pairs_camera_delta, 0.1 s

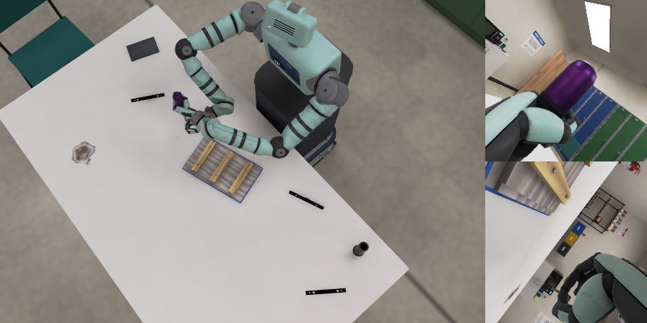R -256 -162 1975, -94 -7 33, -18 93 -33, 0, tips 15 33 90, 16 44 91, 6 37 59. L -257 -275 1769, -24 -94 25, 97 -21 16, 0, tips 30 -53 87, 16 -28 62, 4 -27 61. Base. Camera 1909, -5 -34 -94

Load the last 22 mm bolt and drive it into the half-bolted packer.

R: position x=+0 y=+0 z=+0 rotation rx=+0.1 ry=-0.1 rz=+0.0 grip=+1 thumb thumb_x=+0 thumb_y=+1 thumb_z=-1 index index_x=+0 index_y=-1 index_z=+0 middle middle_x=+0 middle_y=+0 middle_z=-1 | L: position x=-11 y=-10 z=+1 rotation rx=-0.5 ry=+0.2 rz=+0.0 thumb thumb_x=-2 thumb_y=-10 thumb_z=-7 index index_x=+2 index_y=-10 index_z=-19 middle middle_x=+1 middle_y=-10 middle_z=-14 | base forward=+0 left=+0 turn_left=+0.0
